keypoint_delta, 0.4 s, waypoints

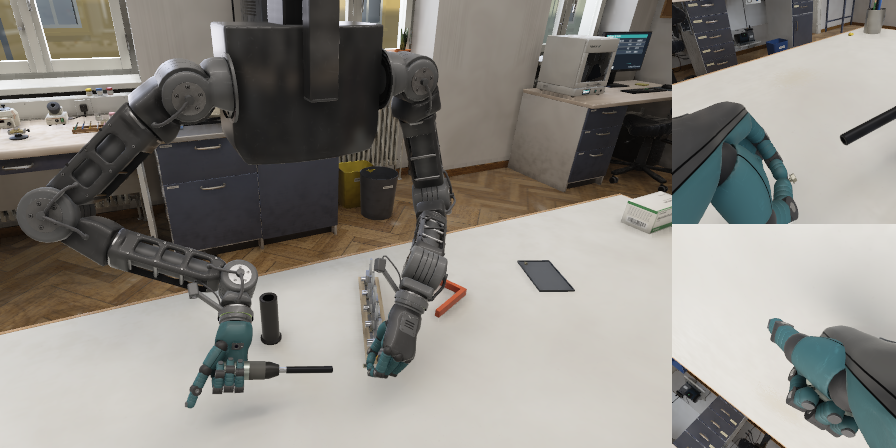R -174 562 483, 22 -17 -96, -14 97 -20, 0, tips 64 96 80, 22 33 65, 5 30 59, -11 30 63. L 70 623 595, -50 87 -4, -1 4 100, 0, tips 18 -40 107, 19 -53 107, 7 -44 68, -10 -41 60. Base. Camera 685, 1 46 89, 100 -1 0

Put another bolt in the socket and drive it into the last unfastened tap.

R500499500501501500501502500t499501500i500503497m500505498r499504495 L463498481494497496495497496t499498499i500502499m500500500r500500500
